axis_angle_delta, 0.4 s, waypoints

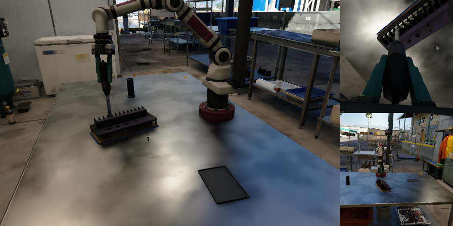R 507 -3 229, 8 18 -98, -90 43 0, 33. Camera 518 965 480, -25 -88 -40, -96 29 -2

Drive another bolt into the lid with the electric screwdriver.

position: -0.1 0.0 -0.9; gripper: 0.0
